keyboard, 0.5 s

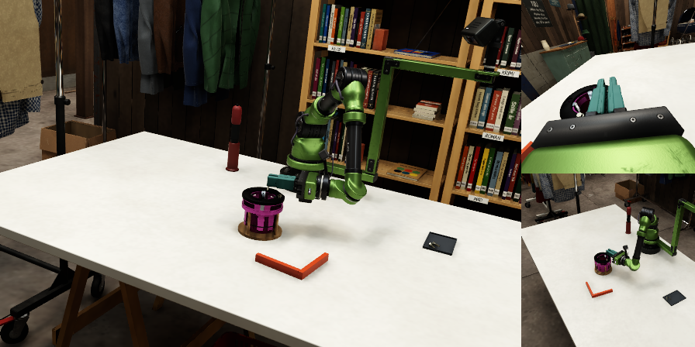R 79 498 1419, -98 2 19, 19 0 98, 8. Camera 633, 3 32 95, 100 -9 0

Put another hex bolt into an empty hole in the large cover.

> f6 x8
